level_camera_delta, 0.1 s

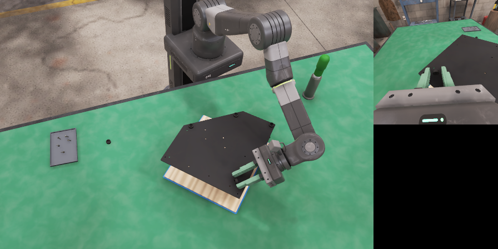R 153 912 448, -85 48 -22, -25 0 97, 29. Camera 1057, 0 81 58, 100 0 0

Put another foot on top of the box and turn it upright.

R497497499507500477500
